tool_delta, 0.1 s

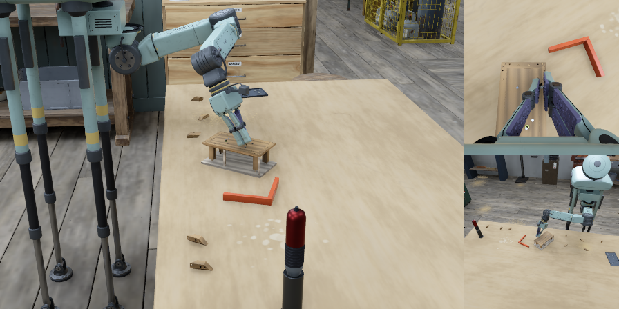R 34 650 1574, 44 86 -25, -50 0 -87, 6. Base. Camera 760, 0 41 91, 100 0 0

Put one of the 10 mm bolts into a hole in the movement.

R509496504500474500494 B500500500
